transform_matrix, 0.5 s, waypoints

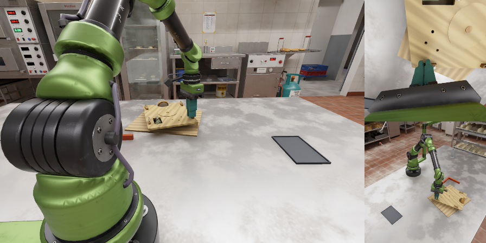R 443 -176 58, 0 -1 -100, 91 43 0, 5. Camera -174 -122 314, 90 -2 -43, -3 -100 -1
matrix: -0.425 0.905 -0.001 0.443 0.905 0.425 -0.008 -0.176 -0.006 -0.004 -1.000 0.058; gripper: 0.005

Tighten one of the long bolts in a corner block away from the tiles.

matrix: 0.171 0.985 -0.001 0.447 0.985 -0.171 -0.003 -0.175 -0.003 0.000 -1.000 0.058; gripper: 0.007
